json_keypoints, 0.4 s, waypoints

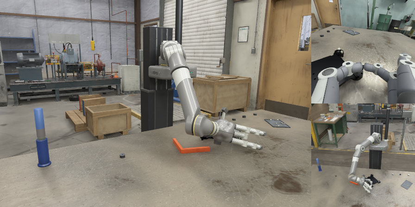R 684 -14 50, 7 95 -30, 100 -5 7, 1, tips 0 -14 158, 30 108 170, 0 11 160, -30 106 171. Base. Camera 1342 -880 426, -84 50 -22, 51 86 0
{"arm": {"points": [675.8, -128.2, 85.3, 673.7, -13.4, 48.8, 695.1, -14.6, 50.3], "thumb": [0.0, -13.6, 157.9], "index": [30.3, 107.7, 170.4], "middle": [0.0, 11.2, 159.9], "ring": [-30.3, 105.5, 170.9]}, "base": [0.0, 0.0, 0.000]}

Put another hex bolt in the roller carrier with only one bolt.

{"arm": {"points": [675.3, -131.7, 81.2, 673.9, -17.0, 44.7, 693.8, -18.0, 46.1], "thumb": [0.0, -11.9, 156.7], "index": [30.3, 113.4, 165.5], "middle": [0.0, 7.9, 158.4], "ring": [-30.3, 105.7, 170.8]}}
